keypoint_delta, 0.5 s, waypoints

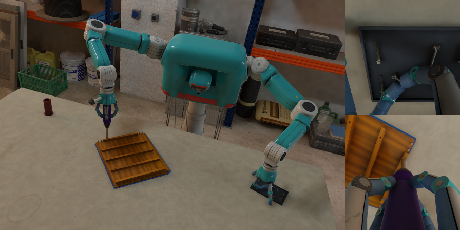R -222 753 1139, 0 100 -1, -14 1 99, 29, tips 0 -20 122, 21 0 122, 0 22 122, -21 0 122. L 506 914 909, 0 100 0, 99 0 17, 0, tips 0 5 110, 88 0 115, 0 -6 110, -88 0 115. Base. Camera 915, 6 53 85, 99 -12 0

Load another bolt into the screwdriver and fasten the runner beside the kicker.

R500504500497500516502500487t501524486i466495477m505471482r530494481 L501500499500500501500500501t500498498i497500502m500505497r504500503 B500500500
